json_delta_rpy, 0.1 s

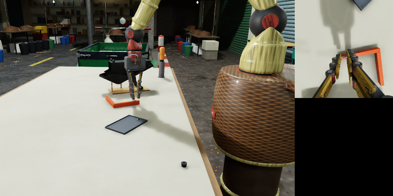R 545 -123 55, -2 6 -100, 96 28 0, 15. Base. Camera 461 969 400, 2 -95 -31, -100 -3 1

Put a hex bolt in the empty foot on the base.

{"arm": {"position": {"x": 0.6, "y": 0.3, "z": 0.4}, "rotation": {"roll": 0.5, "pitch": 0.1, "yaw": 8.3}, "grip": 0.10}}
